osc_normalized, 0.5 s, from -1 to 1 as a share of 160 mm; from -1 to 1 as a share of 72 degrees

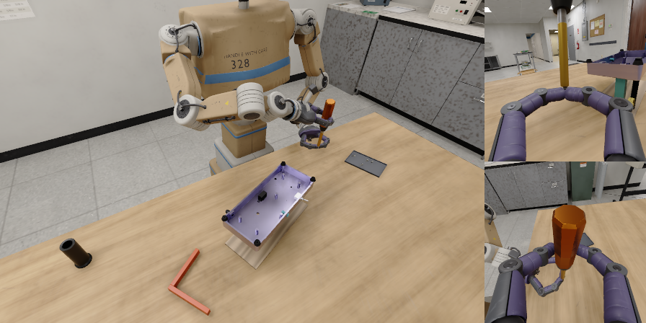R 450 61 292, 2 92 -39, 99 -8 -12, 22, tips 0 -19 145, 0 19 146. L 435 83 139, 89 -44 10, -43 -90 -7, 0, tips 0 6 129, 0 -6 130. Base. Camera 911 -503 717, -65 35 -68, 49 87 -2

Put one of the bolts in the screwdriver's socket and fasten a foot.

[0.005, 0.000, -0.003, 0.009, -0.005, 0.056, 0.89, 0.000, 0.000, 0.000, 0.000, 0.000, 0.000, -0.005, -0.006, 0.001, -0.020, 0.016, -0.149, 1.00, 0.000, 0.000, 0.000, 0.000, 0.000, 0.000, 0.000, 0.000, 0.000]
